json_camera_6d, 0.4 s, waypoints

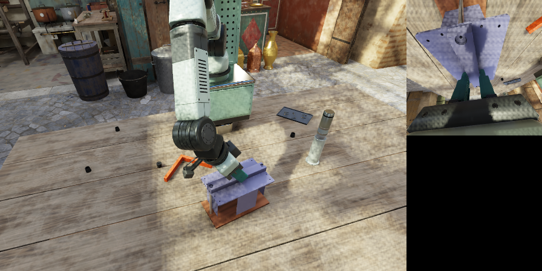R 100 106 652, 53 49 69, -45 -53 72, 25. Camera 618, -3 -80 -60
{"arm": {"position": [0.100, 0.106, 0.652], "rotation": [-0.718, 0.693, 0.064, -0.447, -0.530, 0.720], "gripper": 0.025}}

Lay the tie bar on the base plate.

{"arm": {"position": [0.099, 0.108, 0.652], "rotation": [-0.717, 0.694, 0.065, -0.447, -0.530, 0.721], "gripper": 0.000}}
